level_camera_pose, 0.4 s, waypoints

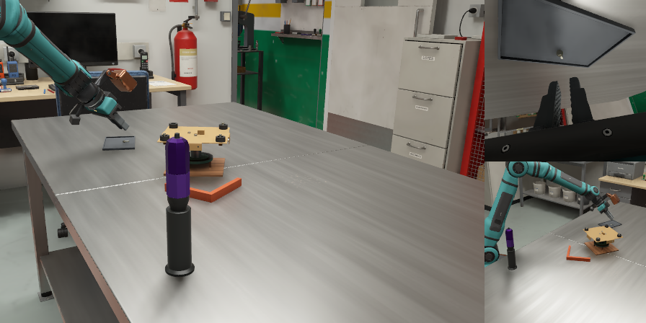R -370 337 1471, 47 71 52, -75 0 66, 14. Base. Camera 398, 1 29 96, 100 -2 0
R407584618547571552425500566014 B500500500

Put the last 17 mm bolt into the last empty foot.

R407596618554558561425500566014
